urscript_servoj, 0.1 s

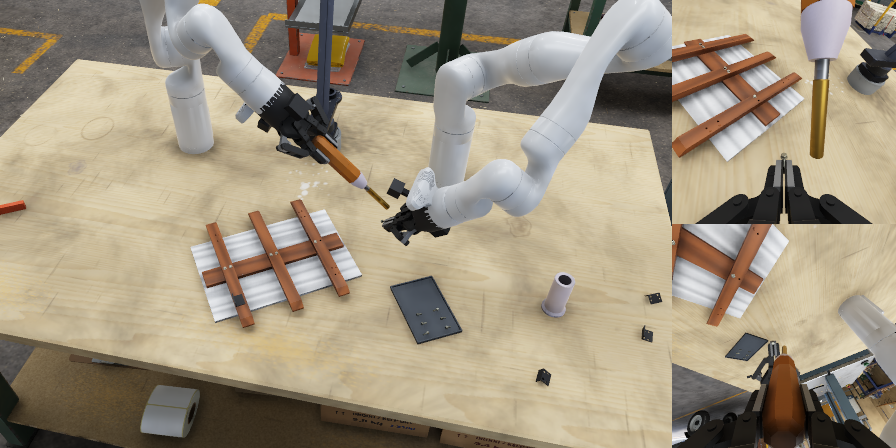R joints 24 15 -14 116 -60 38 -103, 335 83 270, -2 70 -71, -92 26 28, 30. L joints -49 54 -55 113 3 53 95, 359 236 115, -31 -62 -72, -95 21 23, 2. Camera 1254 307 1014, -69 -15 -71, -21 98 0
servoj([0.4133, 0.2634, -0.2358, 2.0186, -1.0414, 0.6609, -1.7913]) # right
rq_move(164) # right
servoj([-0.8508, 0.9377, -0.9519, 1.9643, 0.0505, 0.9300, 1.6594]) # left
rq_move(250) # left

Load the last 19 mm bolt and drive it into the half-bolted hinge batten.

servoj([0.4203, 0.2973, -0.2540, 2.0216, -1.0939, 0.6219, -1.7478]) # right
rq_move(255) # right
servoj([-0.8982, 0.9454, -0.9379, 1.9556, 0.0674, 1.0095, 1.6885]) # left
rq_move(255) # left
